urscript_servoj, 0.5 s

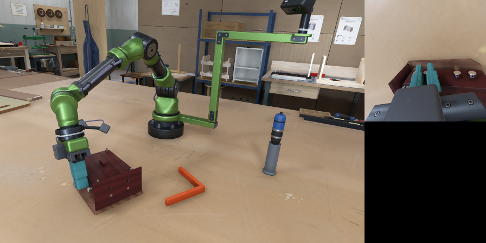R joints -12 49 -22 75 20 69 -19, 547 49 61, 11 26 -96, -37 -88 -29, 11. Camera 928 512 450, -85 -39 -35, -44 90 5
servoj([-0.2132, 0.8492, -0.3857, 1.3074, 0.3432, 1.2048, -0.3250])
rq_move(224)

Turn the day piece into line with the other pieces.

servoj([-0.1522, 0.8285, -0.3440, 1.3673, 0.4731, 1.1659, -0.4407])
rq_move(232)
